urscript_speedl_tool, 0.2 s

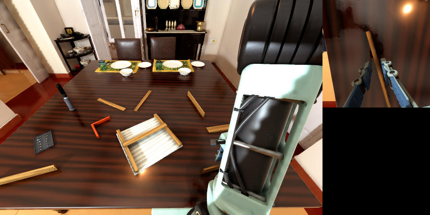R 296 614 293, 0 100 -1, -26 1 96, 26. Base. Camera 690, 0 66 75, 100 0 0

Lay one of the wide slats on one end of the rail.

speedl(in_tool([0.001, 0.000, 0.095, 0.00, 0.00, 0.00]), a=5)
rq_move(207)
set_base([0.000, 0.000, 0.00])
